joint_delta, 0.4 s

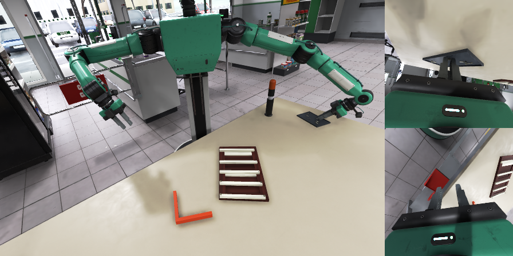R joints 79 77 -94 112 -76 63 -152, 483 -356 190, 0 41 -91, 0 91 41, 33. L joints 34 68 -65 37 117 -101 18, 325 703 19, -37 -61 -70, 86 -51 -1, 6. Torso joints 691. Base. Camera 1260 6 643, -84 -5 -55, 1 99 -11

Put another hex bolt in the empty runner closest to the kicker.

R500501500500500500500500 L482564522615527527515499
